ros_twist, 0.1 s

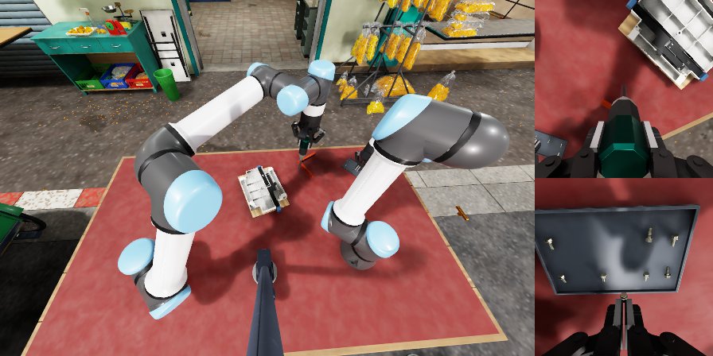R 487 -557 60, -16 22 -96, -80 -60 0, 1. L 441 -197 319, -3 0 -100, 50 87 -1, 33. Camera -89 -5 852, 56 -4 -83, -6 -100 0

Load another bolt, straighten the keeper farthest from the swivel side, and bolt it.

right_twist: {linear: {x: 0.000, y: 0.070, z: 0.068}, angular: {x: -0.11, y: 0.31, z: -0.53}}
right_gripper: {position: 0.000}
left_twist: {linear: {x: 0.000, y: 0.000, z: 0.000}, angular: {x: 0.00, y: 0.00, z: 0.00}}
left_gripper: {position: 0.000}
